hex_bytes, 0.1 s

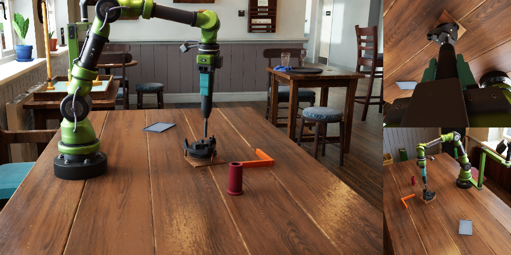R 51 235 1360, -2 100 9, -34 7 -94, 36. Camera 489, 0 26 97, 100 0 0

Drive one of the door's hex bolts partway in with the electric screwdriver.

82E8458208557D5800FF4
